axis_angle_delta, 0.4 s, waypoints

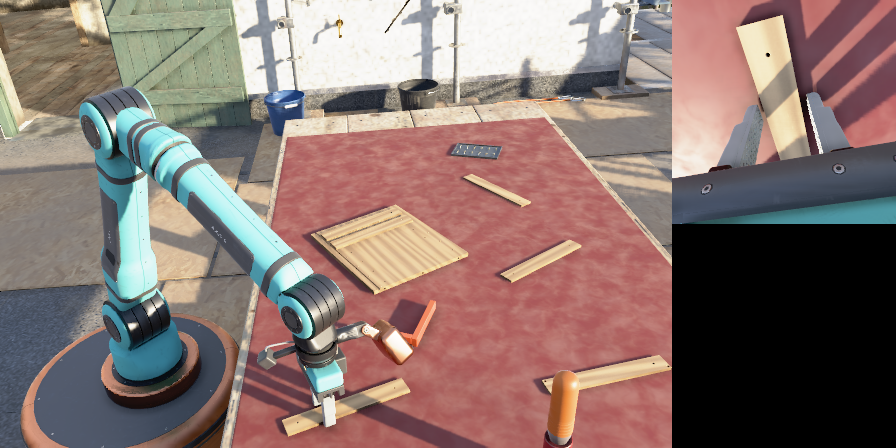R 566 -487 16, -1 -1 -100, -37 93 0, 44. Base. Camera 653 -1273 832, -4 87 -49, 100 0 -8

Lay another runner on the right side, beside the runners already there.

position: 0.0 0.0 -0.3; rotation: 0.12 0.21 0.97 0.5
